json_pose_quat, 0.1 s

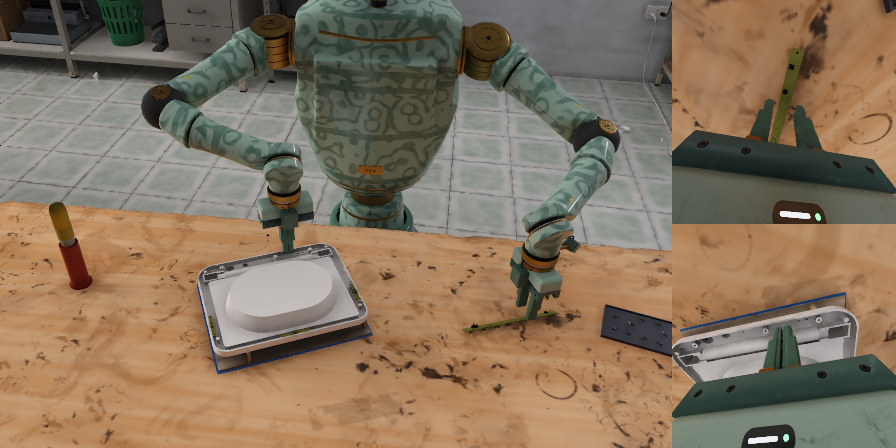R 420 -160 73, -1 0 -100, -43 90 0, 1. L 514 348 35, 0 0 -100, 93 37 0, 29. Base. Camera 1470 75 937, -79 -10 -60, -12 99 0
{"right": {"position": [0.420, -0.160, 0.073], "rotation": [0.003, 0.223, -0.975, 0.001], "gripper": 0.001}, "left": {"position": [0.514, 0.348, 0.035], "rotation": [0.001, -0.560, -0.829, 0.000], "gripper": 0.029}, "base": [0.000, 0.000, 0.000]}

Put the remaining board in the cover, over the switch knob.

{"right": {"gripper": 0.005}, "left": {"position": [0.516, 0.347, 0.022], "rotation": [0.000, -0.560, -0.829, 0.000]}}
